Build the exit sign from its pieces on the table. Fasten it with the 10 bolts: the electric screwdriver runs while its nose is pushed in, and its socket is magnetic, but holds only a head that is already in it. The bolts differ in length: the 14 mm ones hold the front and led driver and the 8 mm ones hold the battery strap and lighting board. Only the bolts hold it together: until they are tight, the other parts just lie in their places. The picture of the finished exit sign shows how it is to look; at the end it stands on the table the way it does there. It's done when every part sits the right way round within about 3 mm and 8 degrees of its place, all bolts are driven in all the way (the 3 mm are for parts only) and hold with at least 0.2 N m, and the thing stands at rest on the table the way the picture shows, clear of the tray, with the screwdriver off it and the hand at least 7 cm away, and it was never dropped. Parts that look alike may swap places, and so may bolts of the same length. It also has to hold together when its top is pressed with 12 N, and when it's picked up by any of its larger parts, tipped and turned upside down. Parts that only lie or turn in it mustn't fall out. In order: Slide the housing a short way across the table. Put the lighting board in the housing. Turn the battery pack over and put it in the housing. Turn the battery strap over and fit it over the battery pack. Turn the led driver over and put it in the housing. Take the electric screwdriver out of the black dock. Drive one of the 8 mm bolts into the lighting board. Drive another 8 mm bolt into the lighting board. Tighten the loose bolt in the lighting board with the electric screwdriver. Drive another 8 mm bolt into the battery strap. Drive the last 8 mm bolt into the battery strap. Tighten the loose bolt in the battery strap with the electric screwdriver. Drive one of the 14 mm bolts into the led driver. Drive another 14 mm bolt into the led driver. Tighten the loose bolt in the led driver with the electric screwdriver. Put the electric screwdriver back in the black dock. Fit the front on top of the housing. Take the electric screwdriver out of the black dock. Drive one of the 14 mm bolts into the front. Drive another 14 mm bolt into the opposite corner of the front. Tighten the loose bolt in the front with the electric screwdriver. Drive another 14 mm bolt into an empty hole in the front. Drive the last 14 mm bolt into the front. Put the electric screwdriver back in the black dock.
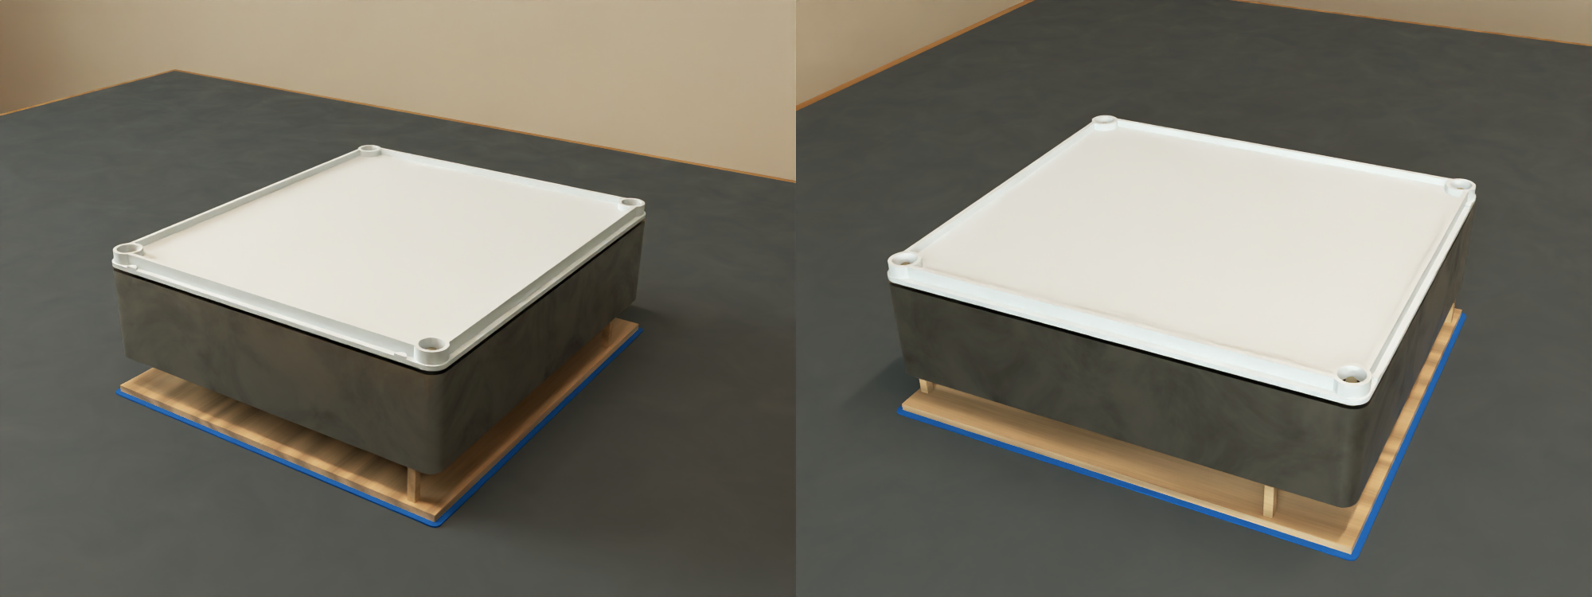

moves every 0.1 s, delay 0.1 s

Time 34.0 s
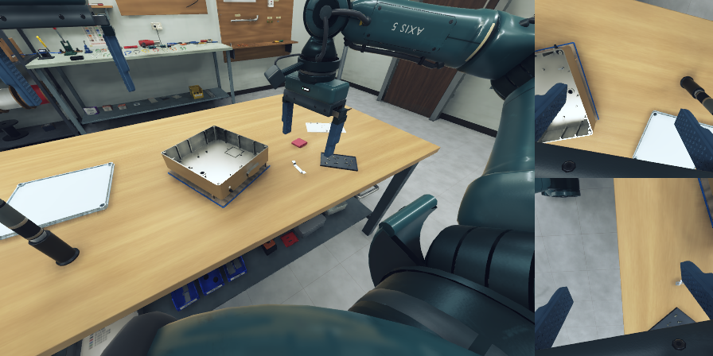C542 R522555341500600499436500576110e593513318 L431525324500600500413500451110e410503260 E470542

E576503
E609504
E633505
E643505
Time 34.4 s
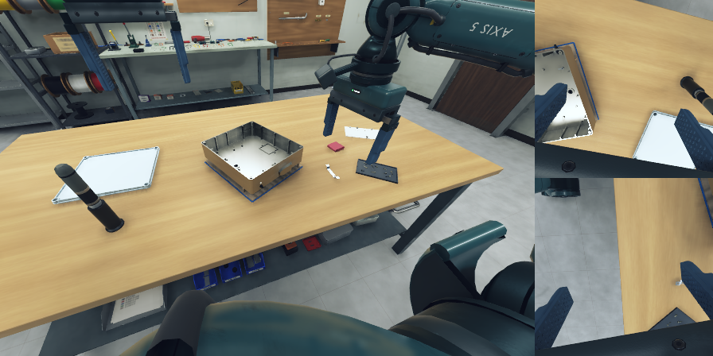C542 R549555332499600499457500590110e613513293 L458525338500600500404500474110e421503282 E484543

E638505
E619504
E588503
hold
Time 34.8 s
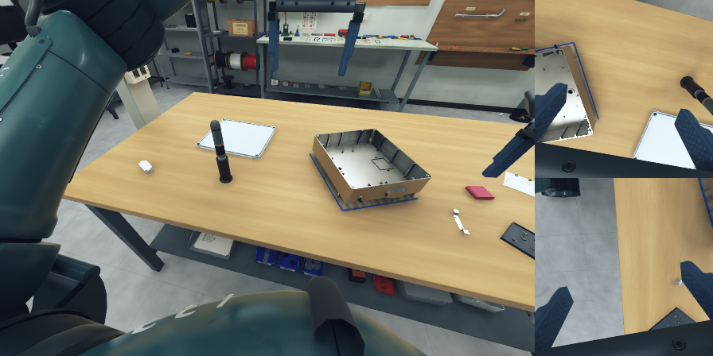C543 R599555288499600500513500599110e630513221 L526524344500600500405500531110e464502317 E518544

hold
hold
hold
hold
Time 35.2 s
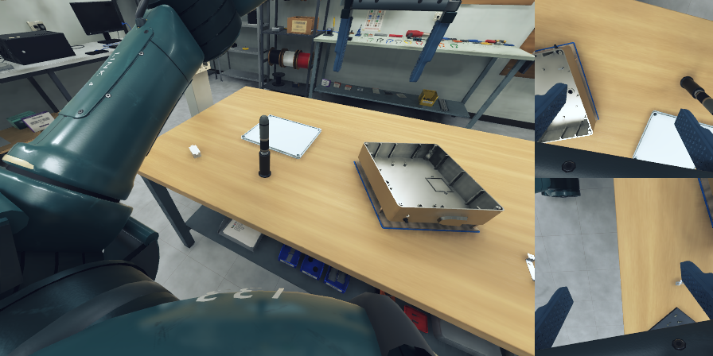C544 R608555270499600500530500595110e627513199 L546524338500600500412500547110e480502322 E528544

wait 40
E497500
E479503
E450507
E420512
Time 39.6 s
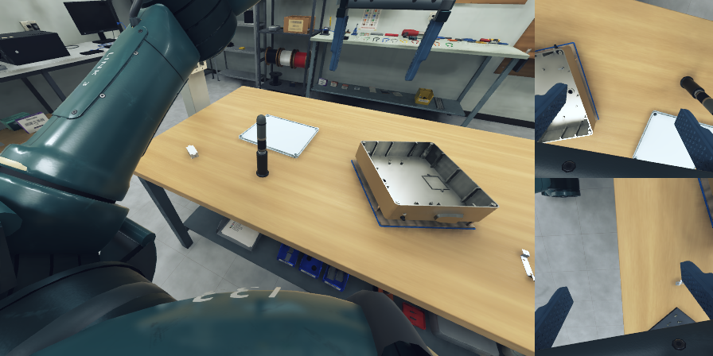C544 R606554274499600500527500596110e628512203 L542524340500600500410500544110e477502321 E526544

E404514
E410513
E437509
hold
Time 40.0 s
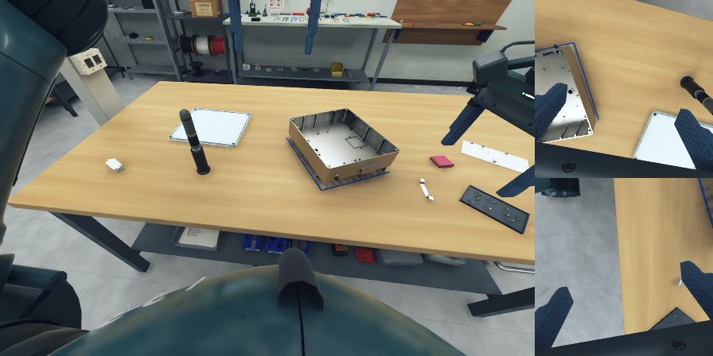C547 R582553310499600499490500599110e628511252 L498523348500600500400500508110e444501307 E504547

hold
hold
hold
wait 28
R498502503 L497502498500498500500
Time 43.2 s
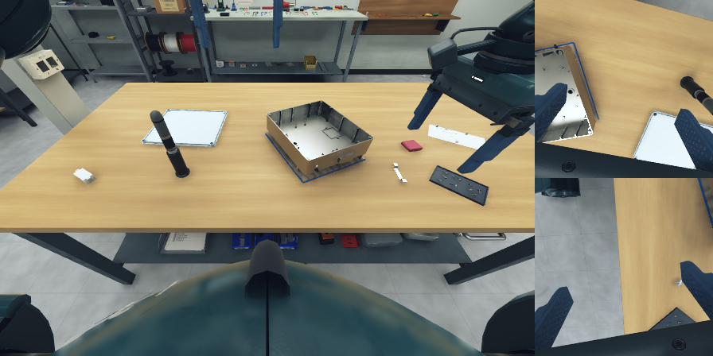C548 R576553316499600499482500598110e626511262 L489522347500600500400500501110e438501303 E500548

R495505506500499500491 L493506496500495500500e486499499
R488508511500498500500 L486511493500491500500e475497496
R483511514500497500482 L480516490500487500500e467494491
R476515519500496499500 L472522486500483500500e459493486
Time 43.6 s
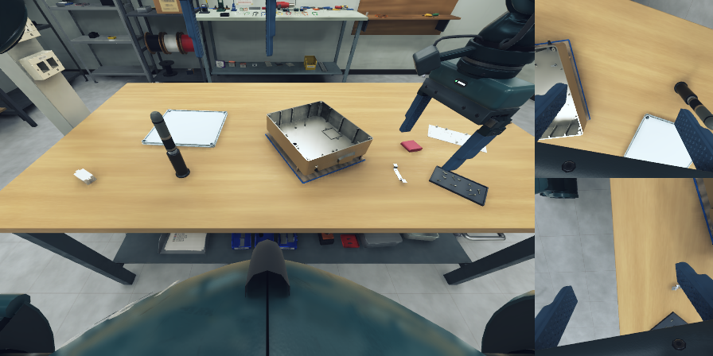C548 R572556320499600499480500598097e625510264 L485526345500600500400500491110e433501302 E500548

R470517523500496500483 L465527484500479500500e453498484
R468519525500495500500 L461530482499476499500
R469520525501495500484e475495530 L459532480499475499500
R470521527501495500500 L459533480499475500500
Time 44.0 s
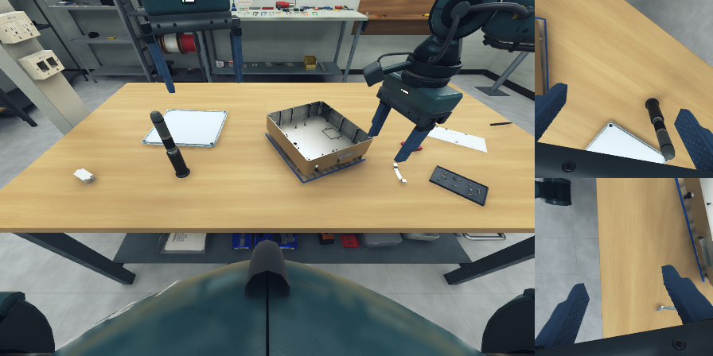C548 R560563329500600499474501597071e616507276 L471538338500600500408500461110e414500296 E500548

R470522528501494500484 L459532481500475500500e457513478
R470522528500494501500 L460533482500475500500
R471521528500495501484 L461533481500475500500
R471519527501495500500 L461533480499474500500
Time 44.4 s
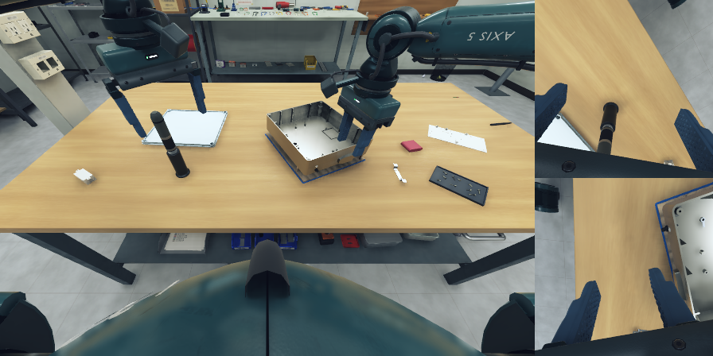C548 R548572341500600499466501594046e604508289 L454552330500600500428500430110e395506287 E500548

R471518527501495500487 L461531481499474500500
R474516524501495500500 L461530481499475500500
R479514520501496500500 L462529482500477500500e473517468
R486510515501497500500 L467526483500480501500
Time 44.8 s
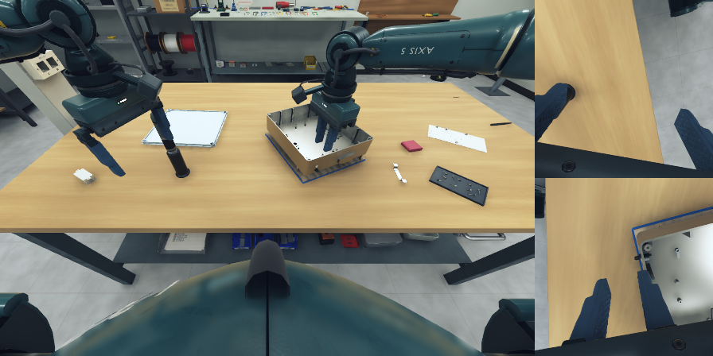C548 R536580351500600499460501592029e592512300 L437565322501600500458500409110e381515275 E500548

R491506510 L474522485500483501500
R496504506500499501500 L482516489500488500500
L488510494500492500500
R500500500 L494505497499496500500
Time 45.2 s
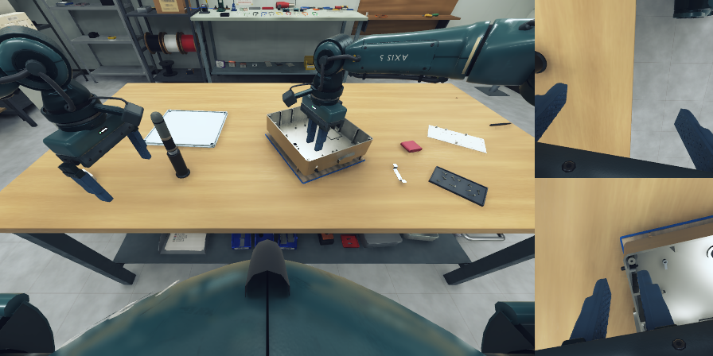C548 R533583355500600499458501591029e586515303 L427574316501600500479500402110e374522264 E500548

L498502499
hold
hold
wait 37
R503505502
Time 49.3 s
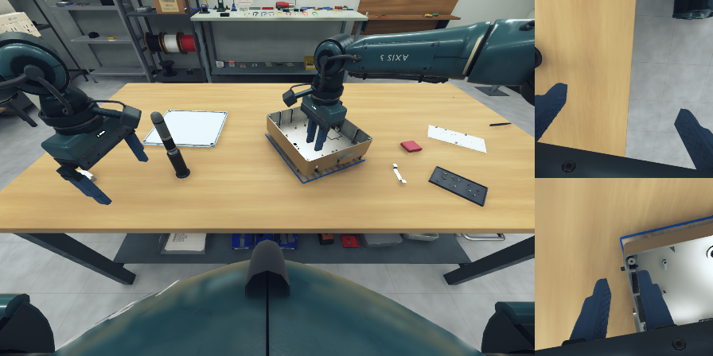C548 R533583355499600499458500591029e586515303 L426575316501600499482499402110e373523263 E500548

R506512503
R510522505
R513527507
R512524507
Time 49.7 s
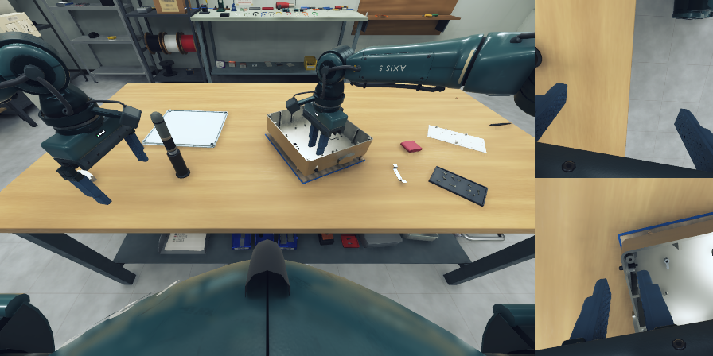C548 R536589356500600499458500591029e587517304 L426575316501600499482499402110e373523263 E500548

R508517506
R504509503
hold
hold
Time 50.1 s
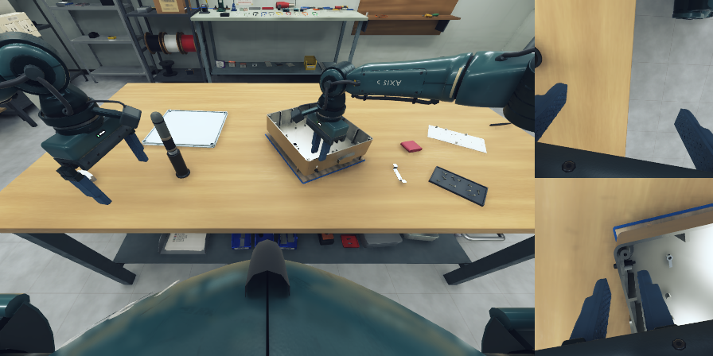C548 R539595358499600499458500591029e588522304 L426575316501600499482499402110e373523263 E500548

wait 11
R500502500
R500504499
R500507499
R500509499
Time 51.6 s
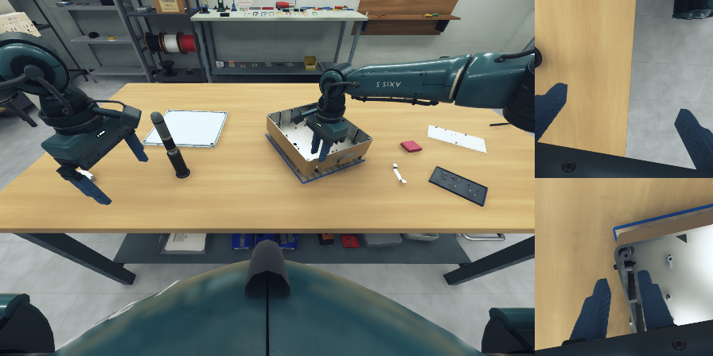C548 R539596358499600499458500591029e588522304 L426575316501600499482499402110e373523263 E500548

R500511499
R500510499e498501501
R500507499
R500503499
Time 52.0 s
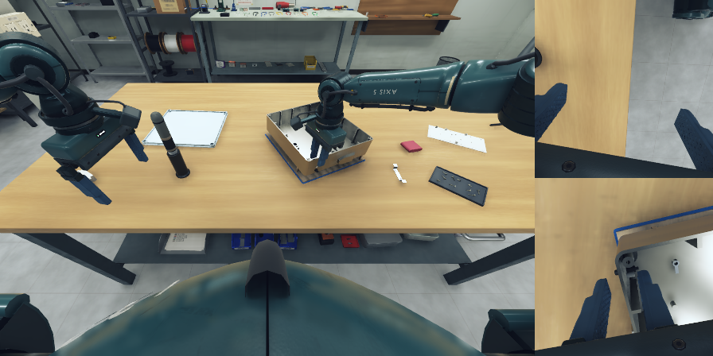C548 R539601358499600499458500591029e587524305 L426575316501600499482499402110e373523263 E500548

hold
hold
R500500500500500500471
hold
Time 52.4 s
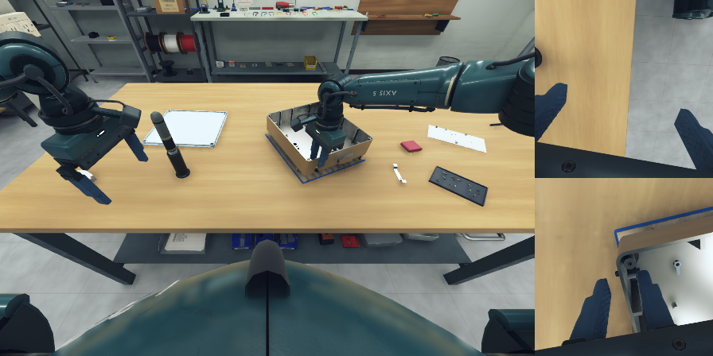C548 R539601357499600499458500591028e587523305 L426575316501600499482499402110e373523263 E500548

hold
hold
hold
L500500500
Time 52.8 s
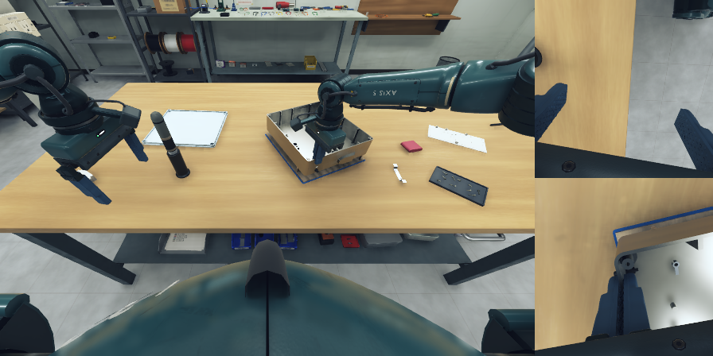C548 R539601358499600500458500591003e587523305 L426575316501600499482499402110e373523263 E500548

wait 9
R500499499
R500497498
R500496497
R499495492
R498494486
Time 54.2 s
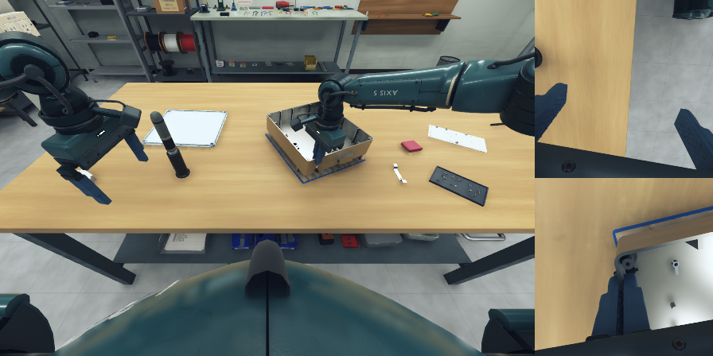C548 R539601357499600500458500591003e588523304 L426575316501600499482499402110e373523262 E500548

R497494476
R495493467
R493493463
R492493463
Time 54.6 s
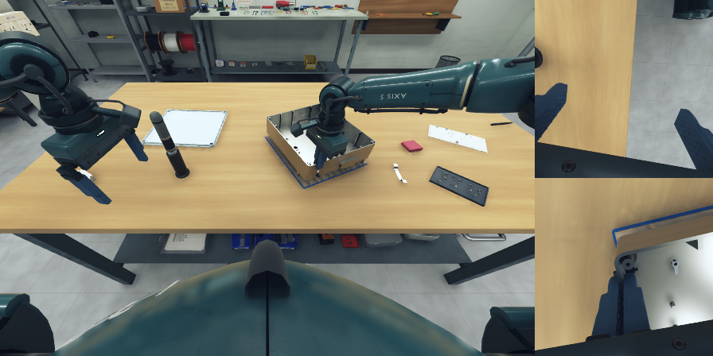C548 R538601350500600501458499591003e591521302 L426575316501600499482499402110e373523262 E500548

R491493462
R490493461
R490494462e507491493
R489495464
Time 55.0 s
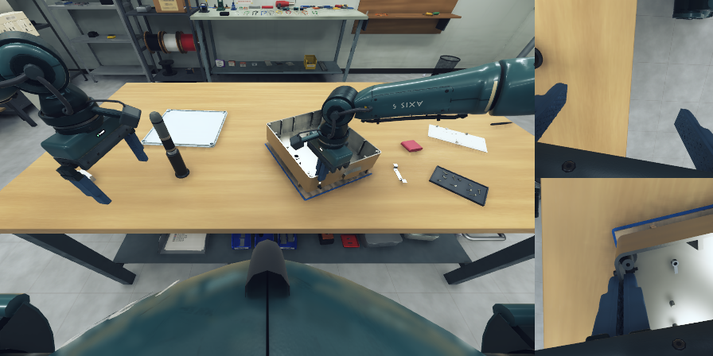C548 R538601339501600502459499591003e595519299 L426575316501600499482499402110e373522262 E500548

R489495468 L499499498501499500500
R490496472
R490497478
R490497482
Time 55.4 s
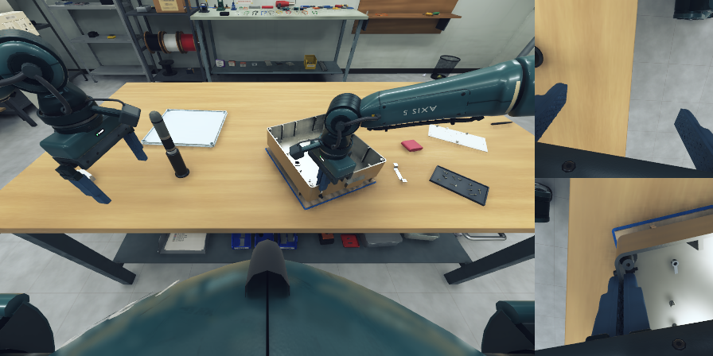C548 R537600331501600502460499592003e597516297 L426574316500600500482500402110e373522262 E500548

R490497485
hold
hold
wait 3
R491498489497496502514
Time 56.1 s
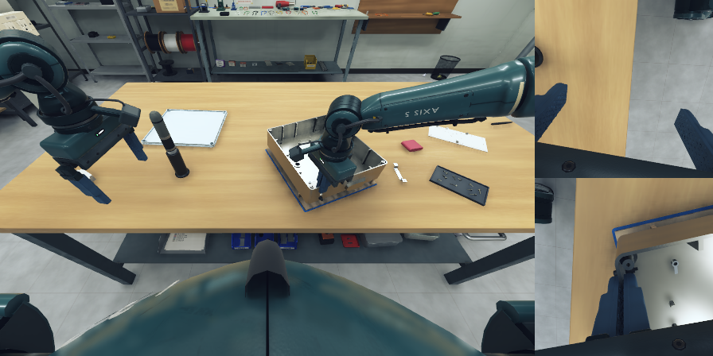C548 R537600329502600502461499592003e597516297 L426574316500600500482500402110e372522262 E500548

R491498489497496502513
hold
hold
R498499498
